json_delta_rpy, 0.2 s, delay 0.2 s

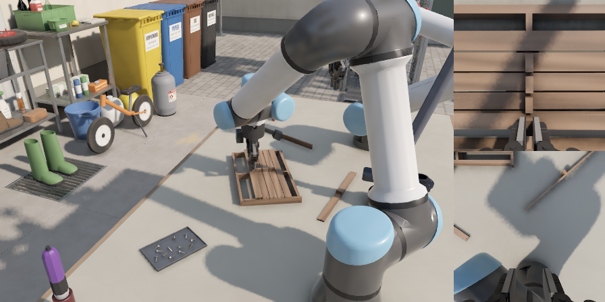R 220 -331 1023, -1 0 -100, 45 -89 0, 30. L 421 -6 822, 0 0 -100, -44 90 0, 7. Camera 72 1046 1454, 34 -82 -47, -93 -38 -2

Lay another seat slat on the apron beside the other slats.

{"left": {"position": {"x": 0.0, "y": 0.0, "z": -2.8}, "grip": 0.00}}
